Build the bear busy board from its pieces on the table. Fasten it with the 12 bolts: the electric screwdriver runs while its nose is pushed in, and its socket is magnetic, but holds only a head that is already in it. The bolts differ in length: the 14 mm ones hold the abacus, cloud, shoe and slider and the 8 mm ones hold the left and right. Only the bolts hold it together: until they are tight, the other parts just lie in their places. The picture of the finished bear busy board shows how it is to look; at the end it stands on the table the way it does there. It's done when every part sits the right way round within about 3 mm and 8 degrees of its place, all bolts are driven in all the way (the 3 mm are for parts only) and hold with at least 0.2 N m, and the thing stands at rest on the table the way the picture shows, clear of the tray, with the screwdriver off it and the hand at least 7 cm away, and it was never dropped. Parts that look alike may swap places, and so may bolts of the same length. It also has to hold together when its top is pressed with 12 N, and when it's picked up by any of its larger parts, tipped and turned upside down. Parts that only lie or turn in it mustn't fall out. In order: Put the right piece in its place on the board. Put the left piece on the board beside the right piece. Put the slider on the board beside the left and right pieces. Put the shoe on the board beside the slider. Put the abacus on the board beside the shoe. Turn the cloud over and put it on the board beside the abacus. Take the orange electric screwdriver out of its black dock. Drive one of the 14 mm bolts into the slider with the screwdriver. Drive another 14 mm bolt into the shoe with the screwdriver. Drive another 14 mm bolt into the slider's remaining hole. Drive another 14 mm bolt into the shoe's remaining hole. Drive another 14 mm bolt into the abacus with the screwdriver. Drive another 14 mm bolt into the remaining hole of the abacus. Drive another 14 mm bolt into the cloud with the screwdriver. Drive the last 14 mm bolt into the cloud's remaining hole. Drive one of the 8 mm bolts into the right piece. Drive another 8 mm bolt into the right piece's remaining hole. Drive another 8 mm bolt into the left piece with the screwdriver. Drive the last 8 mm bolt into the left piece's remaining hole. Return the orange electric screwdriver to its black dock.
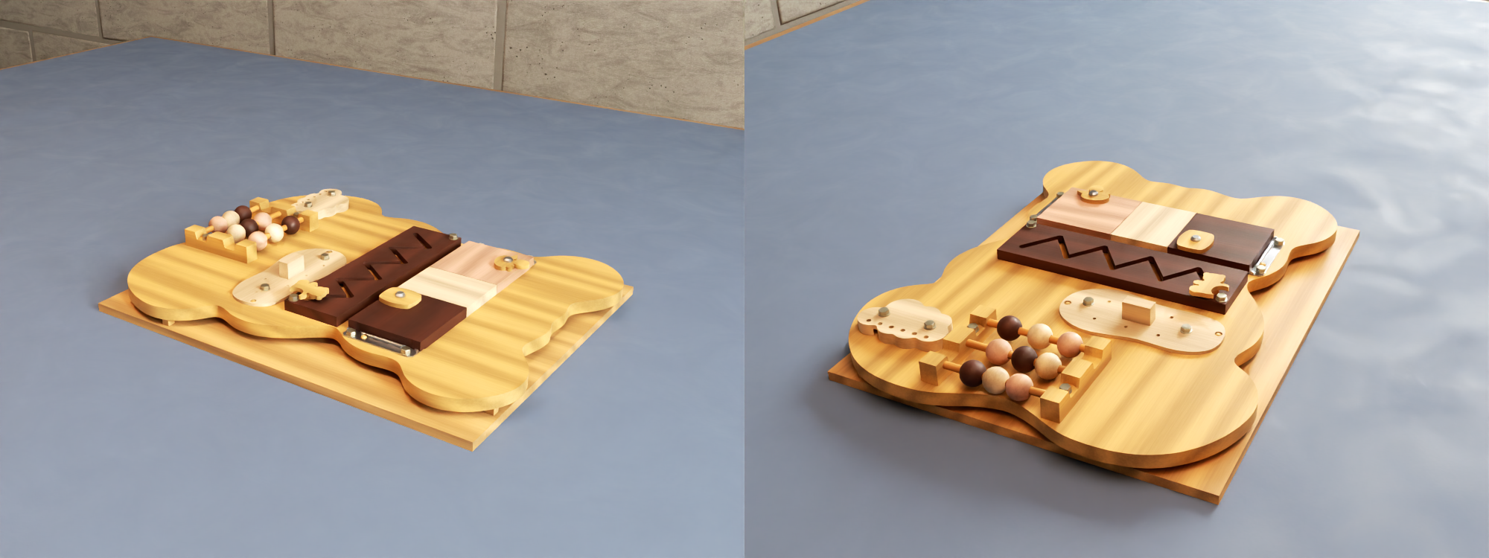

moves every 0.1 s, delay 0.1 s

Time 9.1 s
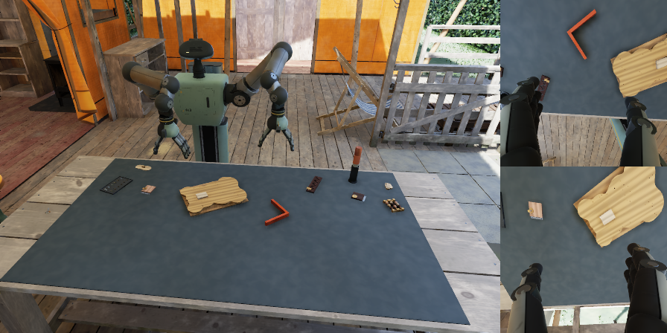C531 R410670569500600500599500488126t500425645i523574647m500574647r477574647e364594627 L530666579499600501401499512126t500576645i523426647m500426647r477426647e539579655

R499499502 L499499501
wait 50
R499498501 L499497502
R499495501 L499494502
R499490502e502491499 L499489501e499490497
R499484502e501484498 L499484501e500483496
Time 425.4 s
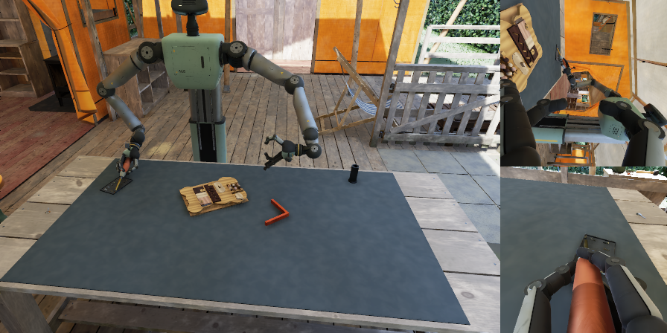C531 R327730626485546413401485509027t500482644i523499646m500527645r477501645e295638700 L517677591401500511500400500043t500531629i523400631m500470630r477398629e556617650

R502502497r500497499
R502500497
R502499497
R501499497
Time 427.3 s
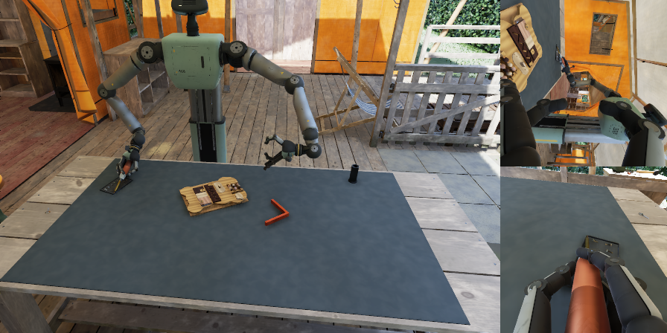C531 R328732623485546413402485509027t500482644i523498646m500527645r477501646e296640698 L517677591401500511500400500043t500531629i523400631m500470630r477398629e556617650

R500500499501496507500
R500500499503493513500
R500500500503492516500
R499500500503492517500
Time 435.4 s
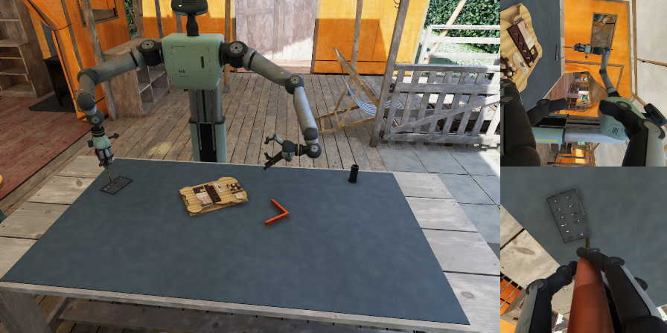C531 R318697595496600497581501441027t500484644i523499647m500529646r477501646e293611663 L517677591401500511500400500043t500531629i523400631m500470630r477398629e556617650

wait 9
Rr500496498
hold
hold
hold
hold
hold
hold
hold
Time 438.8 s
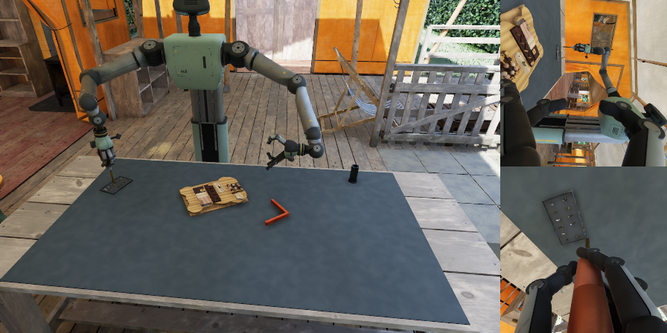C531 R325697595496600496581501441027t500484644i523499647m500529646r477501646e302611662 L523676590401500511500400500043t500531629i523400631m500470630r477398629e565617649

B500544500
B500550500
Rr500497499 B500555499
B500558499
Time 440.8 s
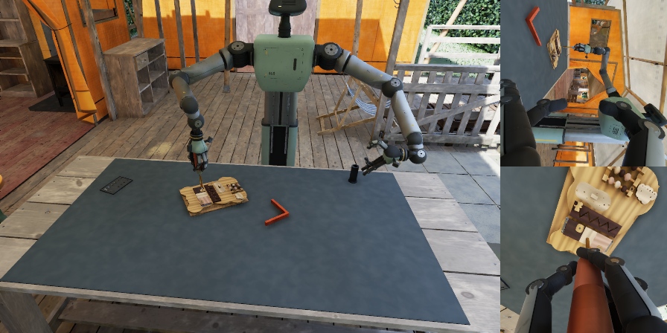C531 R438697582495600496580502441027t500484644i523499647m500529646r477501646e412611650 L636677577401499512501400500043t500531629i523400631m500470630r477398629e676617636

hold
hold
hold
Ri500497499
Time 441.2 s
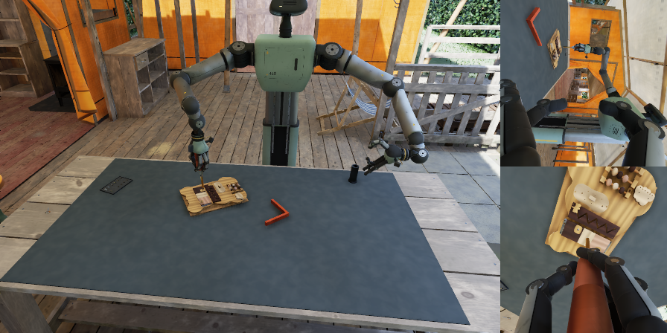C531 R437697582496600497580501441027t500484644i523499647m500529646r477501646e412611650 L636677577401500512500400500043t500531629i523400631m500470630r477398629e676617636

hold
hold
hold
hold
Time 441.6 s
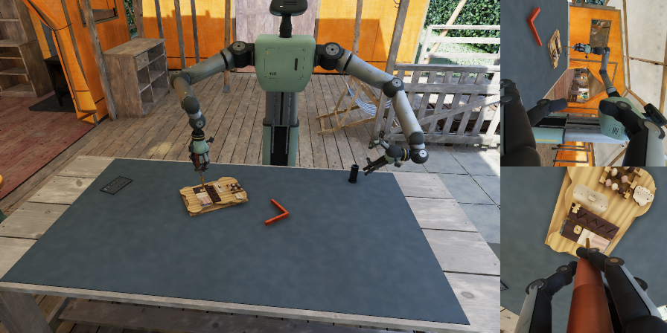C531 R438697582496600496580501441027t500484644i523498647m500529646r477501646e412611649 L636677577401500512500400500043t500531629i523400631m500470630r477398629e676617636

hold
hold
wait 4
Ri500498498
hold
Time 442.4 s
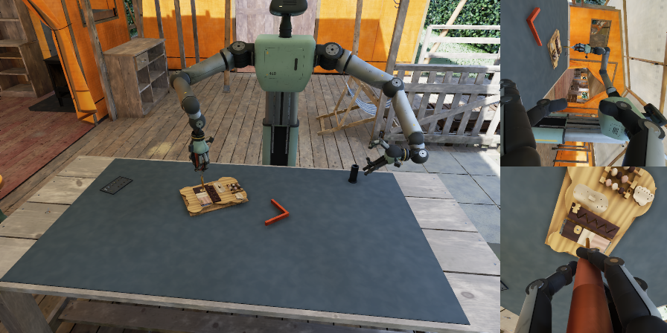C531 R438697582496600496580501441027t500484644i523498647m500529646r477501646e412611650 L636677577401500512500400500043t500531629i523400631m500470630r477398629e676617636

hold
Ri500498499
hold
hold
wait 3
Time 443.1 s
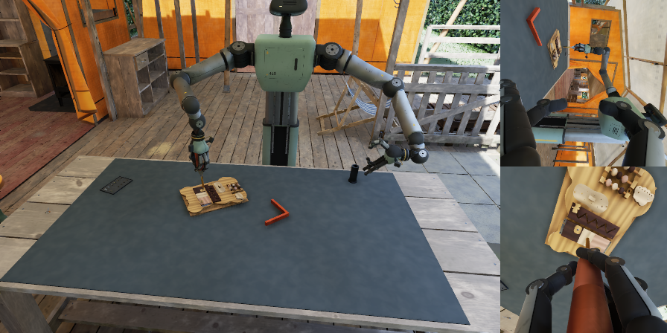C531 R438697582496600496580501441027t500484644i523498646m500529646r477501646e412611650 L636677577401500512500400500043t500531629i523400631m500470630r477398629e676617636

hold
hold
hold
hold
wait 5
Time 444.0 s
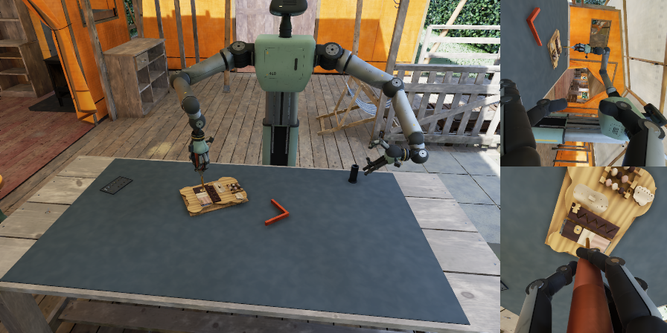C531 R438697582496600496580501441027t500484644i523498646m500529646r477501646e412611650 L636677577401500512500400500043t500531629i523400631m500470630r477398629e676617636

Ri500499500
hold
hold
Ri500498499
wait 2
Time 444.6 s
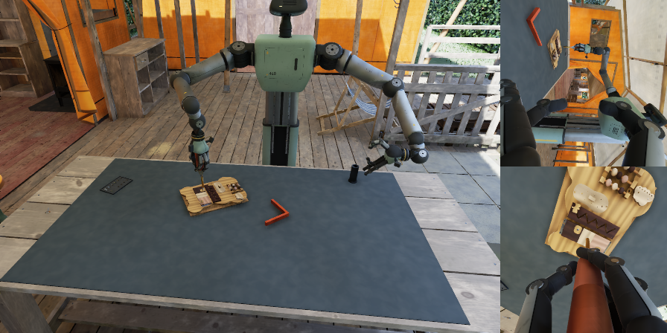C531 R438697582496600496580501441027t500484644i523498646m500529646r477501646e412611650 L636677577401500512500400500043t500531629i523400631m500470630r477398629e676617636

hold
hold
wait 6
R500498503500499500500 L498500502501500500500
R501498506500496500500 L494501502505500499500
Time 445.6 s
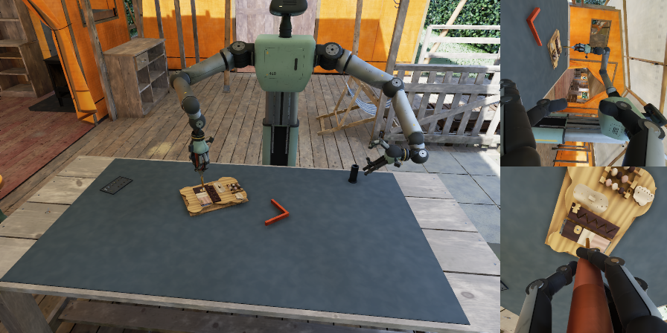C531 R438697582496600496581501441027t500484644i523498646m500529646r477501646e412611650 L636677577401500512500400499043t500531629i523400631m500470630r477398629e676617636

R503497511499491500500e495493505 L487503503512500497500t500503501m500498501
R504496518499486501500e491485510 L479505504520500496500t500506505m500494505
R506494525498480501500e489481514 L471508506528499495500t500510510m500491510
R508495532498475501500e487479518 L462512508535498493500t500510512m500489513
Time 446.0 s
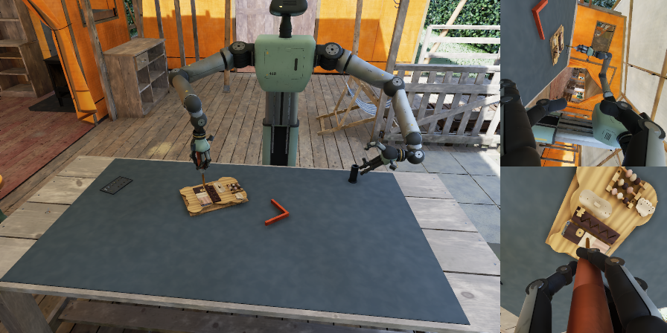C531 R439696588495600495589502455027t500484644i523498646m500529646r477501646e408606655 L629679578401501512496403476050t500534631i523400631m500467633r477398629e676615636

R509497535499474501500 L456514509541498491500t500510512m500492511
R509499531499477501500 L453514510544498491500t500511508m500489507
R508502523499482500500 L452513509544497491500t500511504m500489503
R505506515500489500500 L452514509542496491500t500511501m500488501
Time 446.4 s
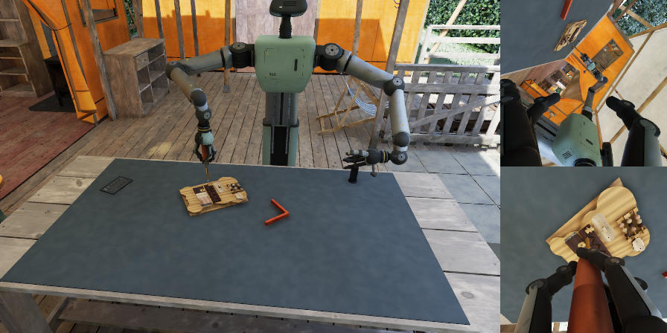C531 R444696601496600491599503490027t500484644i523498646m500529646r477501645e404602664 L609686582401507511487438423076t500548645i523400631m500453646r477398629e676618637

R502507508500494500500 L454514508541496491500t500513500m500488501
R500506504 L453513508543495492500t500513499m500488500
R500503501 L451512509544494491500t500512500m500488500
R500500501500500500500 L451512510543493491500t500512500m500489500
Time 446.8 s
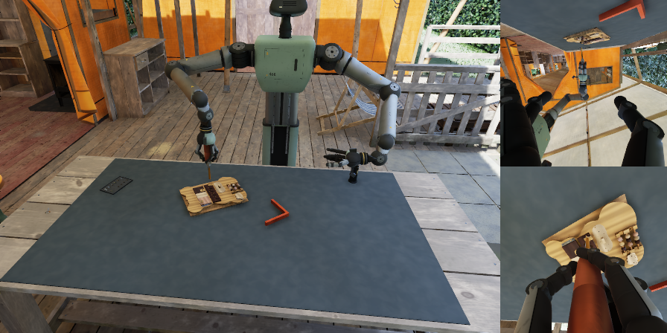C531 R444699604497600491600503498027t500484644i523498646m500529646r477501645e404603665 L588692585402513511489499401105t500562645i523400631m500439647r477398629e673627639

L450512510544492491500t500510501m500489500
L453514510544491491500t500506501
L454515508544491491500t500506500
L453514506544490491500
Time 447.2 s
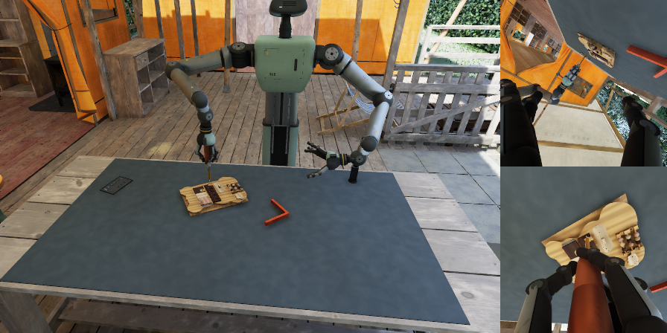C531 R444699604497600491600503498027t500484644i523498646m500529646r477501645e404603665 L567699589403520511504563422126t500573646i523400631m500426647r477398629e665639640

L453513505543489491500
L452514507543488491500
L451513507543488491500
L451512507543487492500
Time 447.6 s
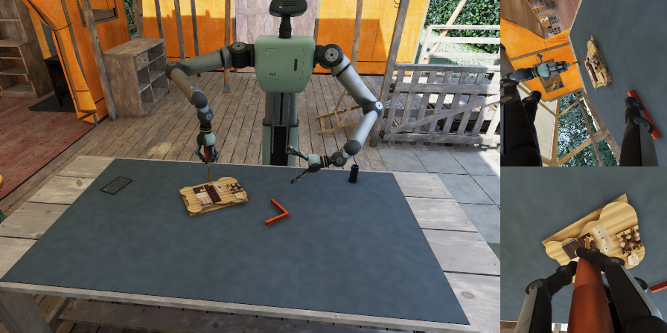C531 R444699604497600491600503498027t500484644i523498646m500529646r477501645e404603665 L545705592404527511524595480126t500576645i523400631m500426647r477398629e653652640

L453513508542486492500
L456513509540486492500
L457513509539486492500
L455514509540485492500
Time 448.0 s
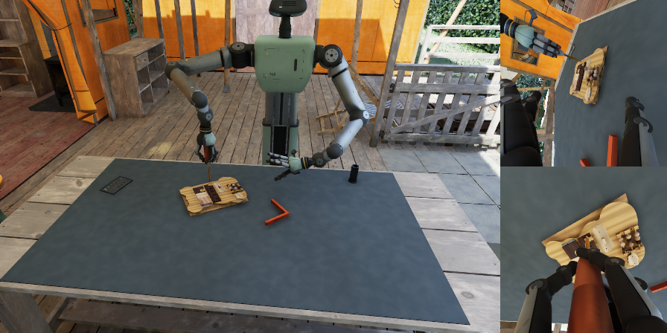C531 R444699604497600491600503498027t500484644i523498646m500529646r477501645e404603665 L524712595406532510533583545126t500576645i523400631m500426647r477398629e637662641

L453514508541484492500
L454515507540484491500
L458513507537485492500
L465510507532486493500
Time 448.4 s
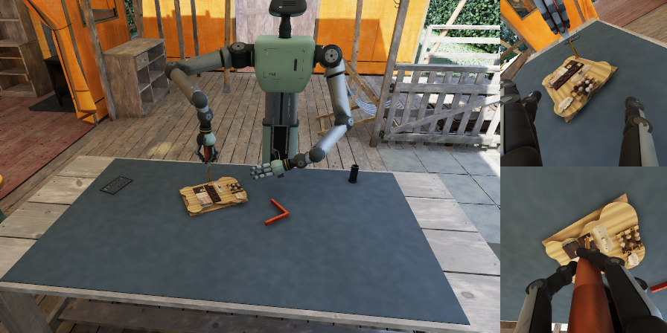C531 R444699604497600491600503498027t500484644i523498646m500529646r477501645e404603665 L503719598408539510525535590126t500576645i523400631m500426647r477398629e617668642

L473508506524489495500
L482505504516492497500
L490503503509495498500
L496501502
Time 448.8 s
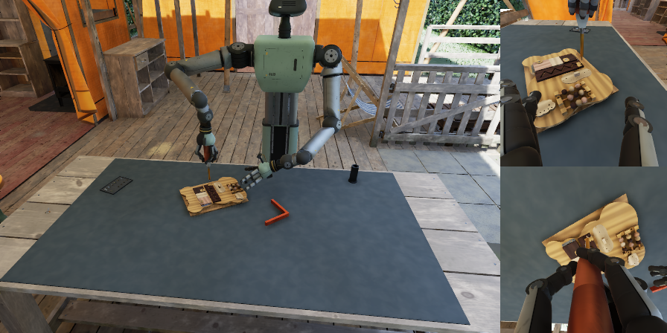C531 R444699604497600491600503498027t500484644i523498646m500529646r477501645e404603664 L492722600410542510512502599126t500576645i523400631m500426647r477398629e608670644

hold
L501498501500500500500
hold
hold
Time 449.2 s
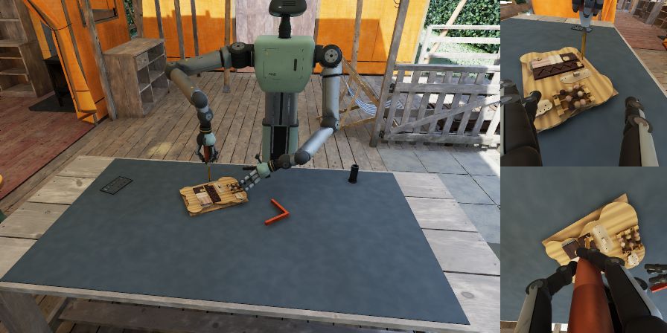C531 R444699604497600491600503498027t500484644i523498646m500529646r477501645e404603664 L491722601410542510511500599126t500576645i523400631m500426647r477398629e607670644

hold
hold
hold
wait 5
Rr500497499
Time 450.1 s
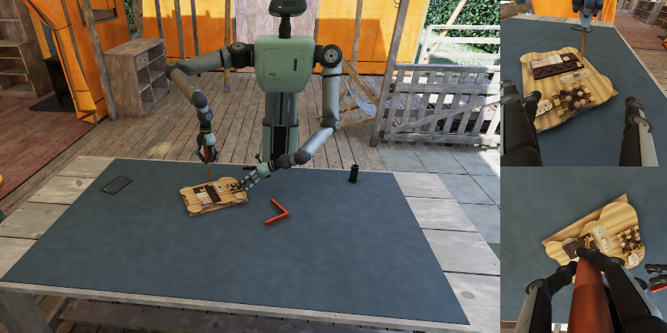C531 R444699604497600491600503498027t500484644i523498646m500529646r477501646e404603665 L491722601410542510511500599126t500576645i523399631m500426647r477398629e607670644

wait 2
Ri500499499 Li500497497
Rr500497498
hold
Ri500499500
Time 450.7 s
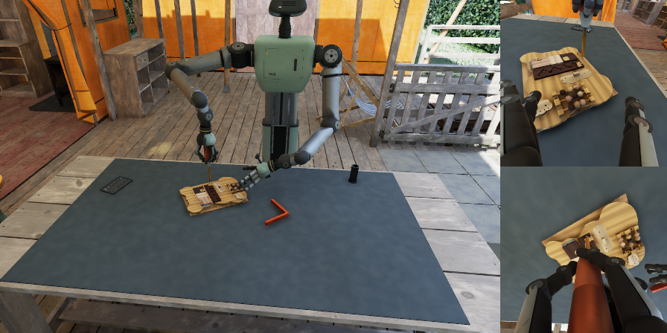C531 R444699604497600491600503498027t500484644i523498646m500529646r477501645e404603665 L491722601410542510511500599126t500576645i523400631m500426647r477398629e607670644

hold
hold
hold
hold
hold
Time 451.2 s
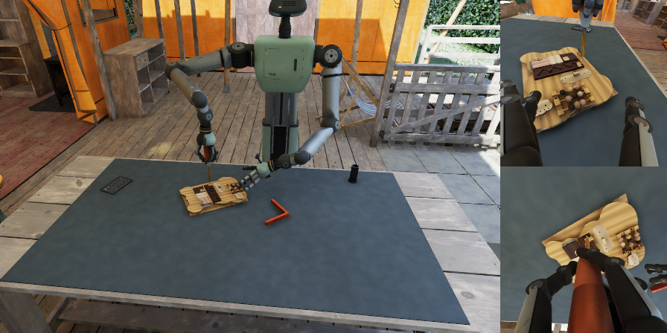C531 R444699604497600491600503498027t500484644i523498646m500529646r477501645e404603665 L491722601410542510511500599126t500576645i523400631m500426647r477398629e607670644

Ri500498499r500498499
hold
hold
hold
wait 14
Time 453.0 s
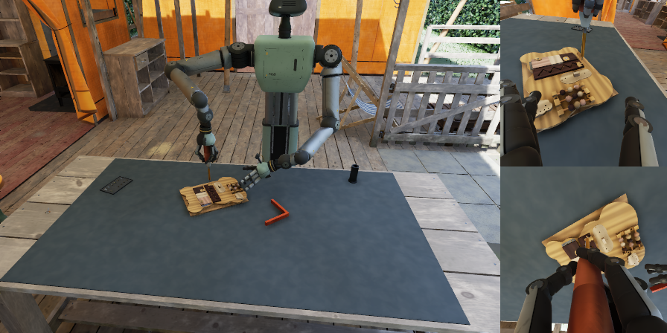C531 R444699604497600491600503498027t500484644i523498646m500529646r477501645e404603665 L491722601410542510511500599126t500576645i523400631m500426647r477398629e607670644

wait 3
R504499501500500502500
R511502502501500505500
R515505502501500508500e511506474
R515506501500500509500
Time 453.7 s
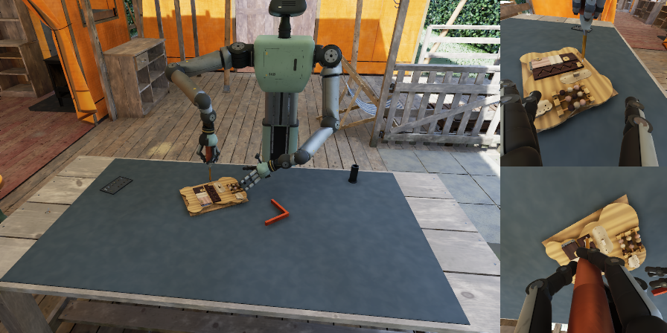C531 R447701604490599492599510499027t500484644i523498646m500529646r477501645e406605658 L491722601410542510511500599126t500576645i523400631m500426647r477398629e607670644

R511504500500500508500e512504476
R505503501
R501501500t500522489e502497494
R501501502
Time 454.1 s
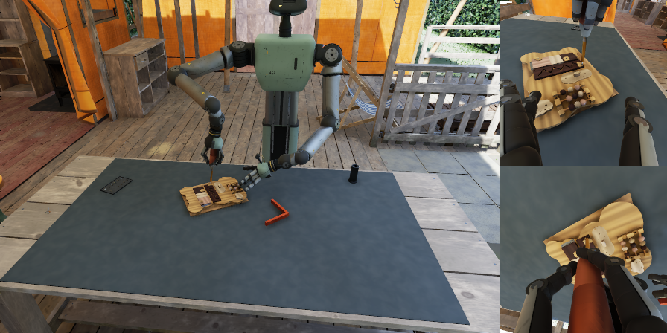C531 R450704604483598492599517498027t500484644i523498646m500529646r477501645e410605652 L491722600410542510511500599126t500576645i523400631m500426647r477398629e607669644

R502499501e501495495
R504499501
R504497500
hold
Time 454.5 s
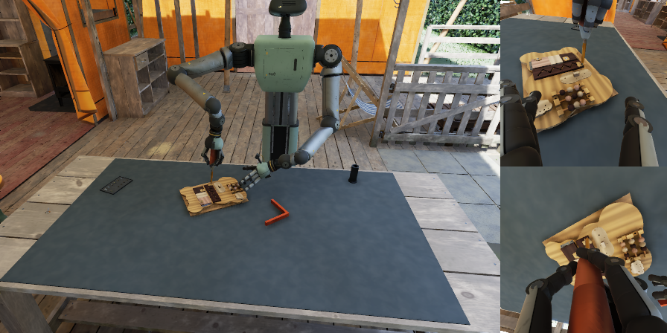C531 R451704604483598492599517498027t500484644i523498646m500529646r477501645e410604650 L491722601410542510511500599126t500576645i523399631m500426647r477398629e607670644

hold
hold
R499498501500500499500
R495498501500500496500e494494511
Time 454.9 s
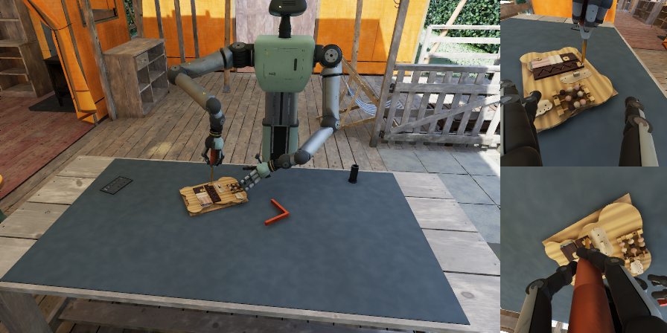C531 R450704604484598492599516499027t500484644i523498646m500529646r477501645e410604651 L491722601410542510511500599126t500576645i523399631m500426647r477398629e607670644

R491498501500500492500
R488499502500500490500 L501499501
R489499502499500492500r500498500
R495499501499500496500
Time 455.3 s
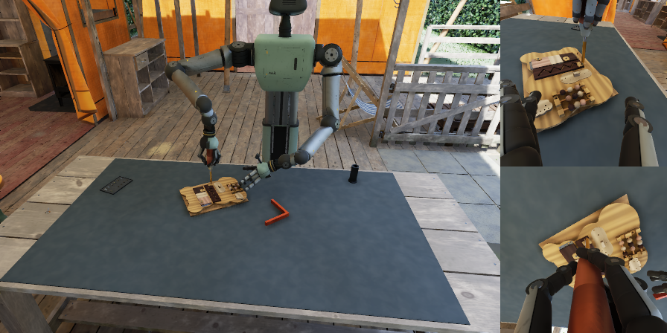C531 R446704604496600492600504499027t500484644i523498646m500529646r477501645e405601661 L491722601410542510511500599126t500576645i523399631m500426647r477398629e607669644

hold
Rr500497499
hold
R501497502
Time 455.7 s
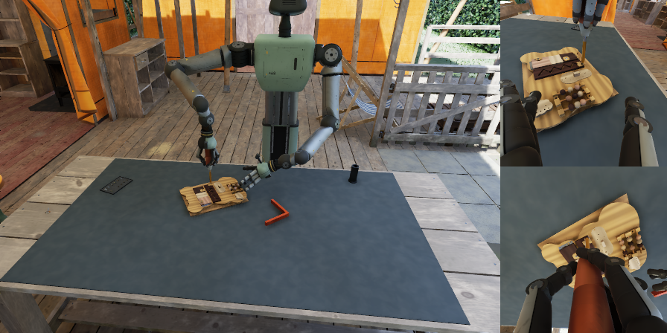C531 R445704604497600492600503499027t500484644i523498646m500529646r477501646e405601661 L492722600410542510511500599126t500576645i523399631m500426647r477398629e607669644

hold
hold
hold
hold
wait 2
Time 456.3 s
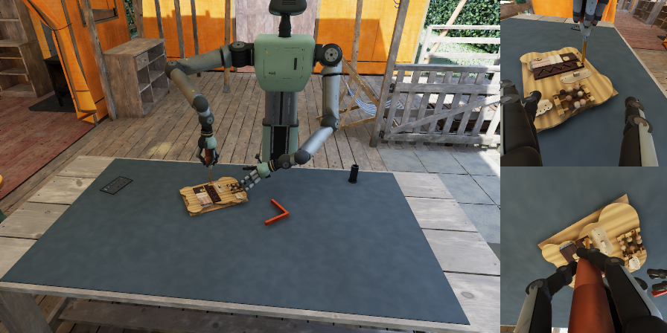C531 R445704604497600491600503498027t500484644i523498646m500529646r477500646e405601661 L491722600410542510511500599126t500576645i523399630m500426647r477398629e607669644

R501498501
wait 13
Rr500497498
hold
hold
hold
hold
hold
hold
hold
hold
R501499501r500498499
R501500501
hold
hold
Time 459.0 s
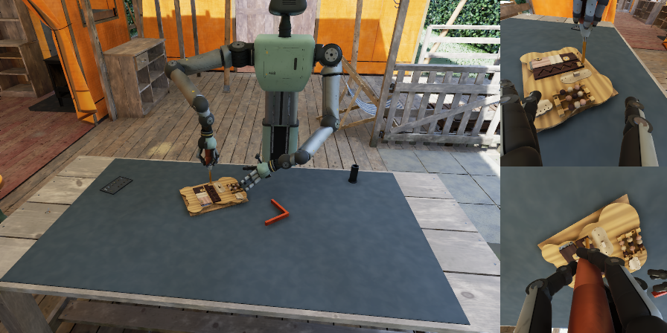C531 R445705604497600492600503498027t500484644i523498646m500529646r477501645e405601661 L491722600410542510511500599126t500576645i523398630m500426647r477398629e607669644

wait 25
Ri500498499
hold
hold
hold
hold
hold
hold
R502500501
R502503501
R501504501
R501504501
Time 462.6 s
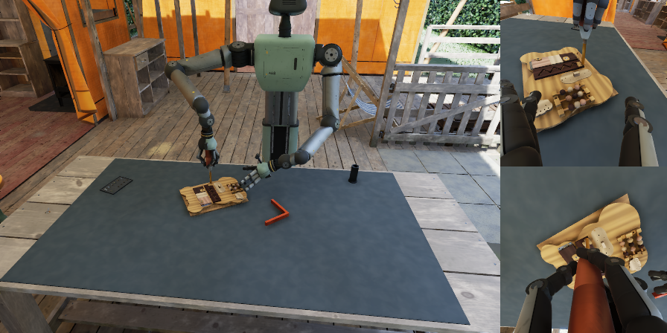C531 R445706604497600491600503499027t500484644i523498646m500529646r477501645e405602661 L491722600410542510511500599126t500576645i523398630m500426647r477398629e607669644

R501504502
R501504502
hold
hold
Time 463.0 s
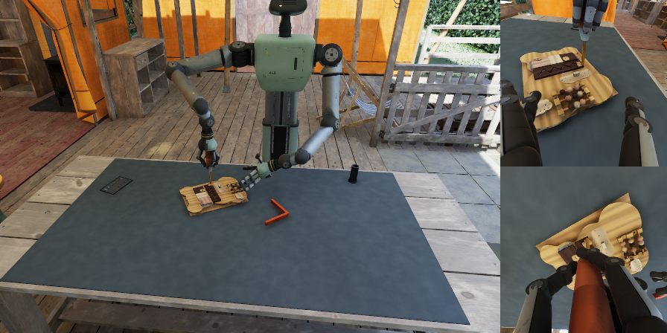C531 R446707604497600491600503498027t500484644i523498646m500529646r477501645e405602661 L491722601410542510511500599126t500576645i523398630m500426647r477398629e607669644

R501503501
hold
R501503502
hold
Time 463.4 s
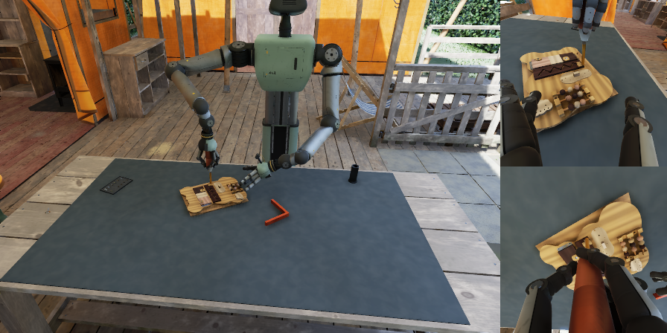C531 R446707604497600491600503498027t500485644i523498646m500529646r477501645e405602661 L491722601410542510511500599126t500576645i523398630m500426647r477398629e607669644

R500503502
hold
R501503502
hold
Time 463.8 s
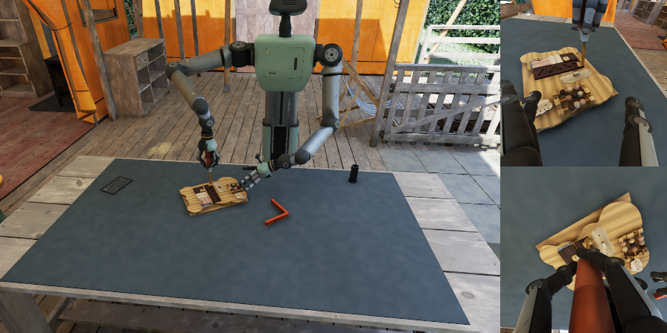C531 R445707604497600491600503498027t500485644i523498646m500529646r477501645e405602661 L491722601410542510511500599126t500576645i523398630m500426647r477398629e607669644

R501504502
hold
hold
hold
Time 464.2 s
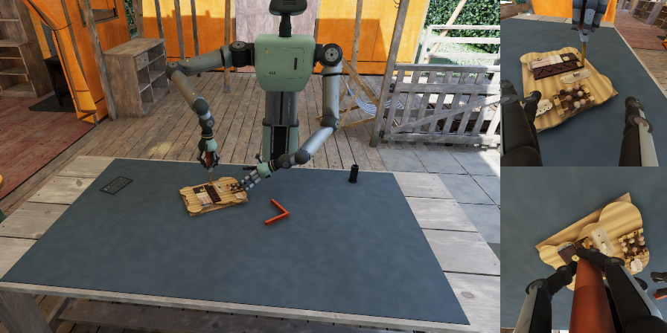C531 R446708604497600491600503498027t500485644i523498646m500529646r477501645e405603661 L491722601410542510511500599126t500576645i523398630m500426647r477398629e607669644

hold
hold
hold
hold
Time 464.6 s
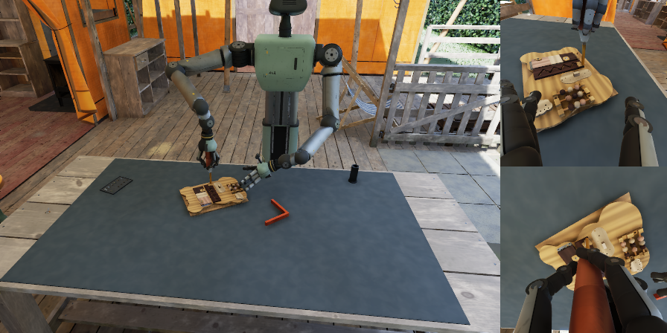C531 R446708604497600491600503498027t500485644i523498646m500529646r477501645e405603661 L491722601410542510511500599126t500576645i523398630m500426647r477398629e607669644

R501504502
hold
hold
hold
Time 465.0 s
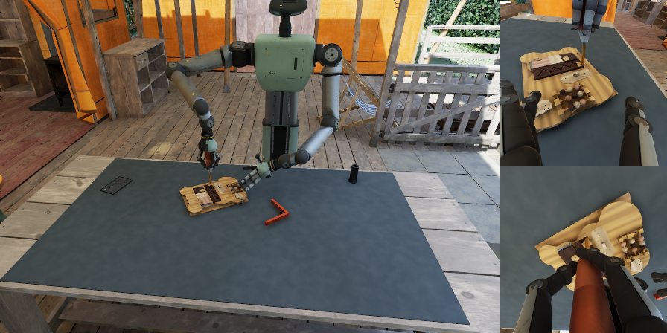C531 R446708604497600491600503498027t500485644i523498646m500529646r477501645e405603660 L491722601410542510511500599126t500576645i523398630m500426647r477398629e607669644

hold
hold
hold
hold
